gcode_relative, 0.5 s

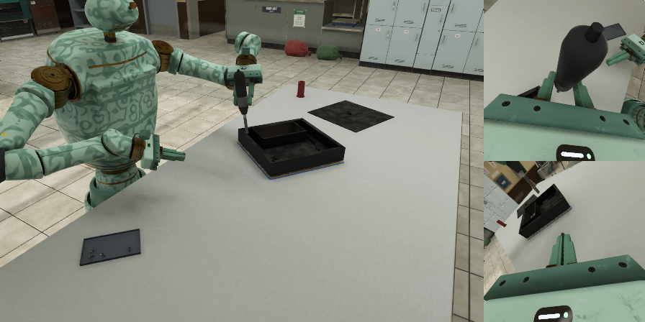R 458 -95 888, 62 70 -35, 62 -72 -31, 2. L 578 93 1034, 28 -66 -70, -95 -27 -12, 35. Base. Camera 1088 -805 1407, -43 75 -50, 87 50 0

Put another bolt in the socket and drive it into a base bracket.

T1 G91 G1 X14.4 Y66.9 Z17.4 A-5.6 B-18.6 C12.0 S0.0
T2 G91 G1 X-67.6 Y-64.2 Z17.0 A-4.2 B4.7 C-13.4 S25.8
